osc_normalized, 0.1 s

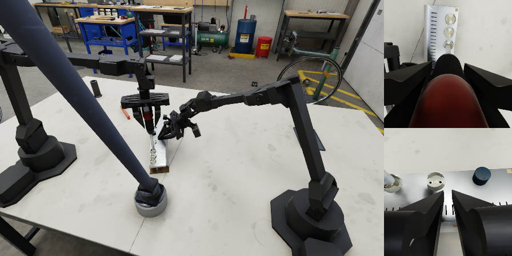R 256 69 52, -26 65 -71, 92 38 1, 8. L 184 71 171, -1 -1 -100, -41 91 0, 35. Camera -310 -211 571, 77 20 -60, 26 -97 1

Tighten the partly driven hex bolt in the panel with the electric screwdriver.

[0.000, 0.000, 0.000, 0.000, 0.000, 0.000, 0.75, -0.012, -0.004, 0.016, -0.007, -0.002, -0.008, 0.29]
